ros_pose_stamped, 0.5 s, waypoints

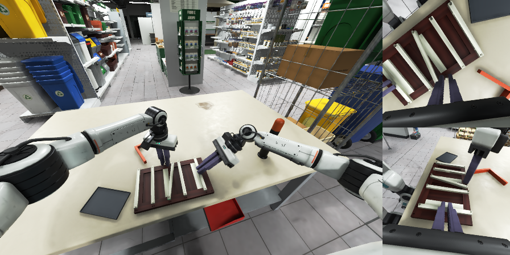R 466 -154 38, 2 75 -67, 100 -3 0, 8. L 550 -9 34, -1 0 -100, 47 88 -1, 14. Base. Head -16 38. Camera 153 -24 539, 76 -22 -61, -27 -96 0
right_pose: {position: {x: 0.4658, y: -0.1540, z: 0.0380}, orientation: {x: -0.654, y: -0.636, z: -0.294, w: 0.285}}
right_gripper: {position: 0.0084}
left_pose: {position: {x: 0.5500, y: -0.0089, z: 0.0336}, orientation: {x: -0.243, y: -0.970, z: 0.002, w: 0.002}}
left_gripper: {position: 0.0140}
base: {forward: 0.0000, left: 0.0000, turn_left: 0.000}
head: {pan: -0.278, tilt: 0.662}

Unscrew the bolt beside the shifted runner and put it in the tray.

right_pose: {position: {x: 0.4651, y: -0.1545, z: 0.0352}, orientation: {x: -0.657, y: -0.636, z: -0.292, w: 0.280}}
right_gripper: {position: 0.0092}
left_pose: {position: {x: 0.5507, y: -0.0089, z: 0.0330}, orientation: {x: -0.242, y: -0.970, z: 0.002, w: 0.003}}
left_gripper: {position: 0.0000}
base: {forward: 0.0000, left: -0.0001, turn_left: 0.000}
head: {pan: -0.266, tilt: 0.662}
